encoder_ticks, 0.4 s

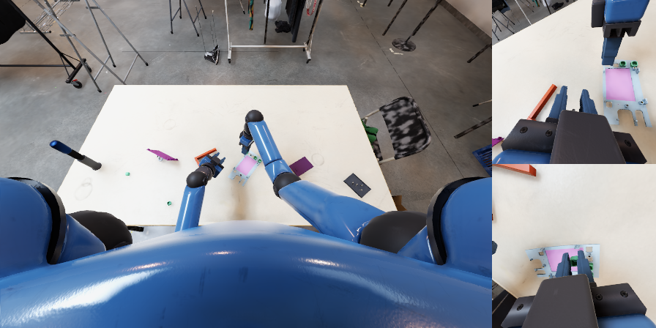R joints -20 29 68 11 -99 -34, 554 3 66, -11 17 -98, 81 -55 -19, 16. L joints -7 -19 118 13 -46 -42, 488 130 107, 77 -25 -59, -52 -77 -36, 27. Torso joints 676. Base. Head 0 63. Camera 93 0 822, 45 0 -89, 0 -100 0
1821,2379,2824,2179,917,1662,16,1968,1834,3387,2193,1524,1574,27,676,0,0,2048,2048,2768

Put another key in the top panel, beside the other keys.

1809,2346,2832,2050,966,1695,0,1969,1835,3386,2194,1525,1573,27,676,0,0,2048,2049,2768
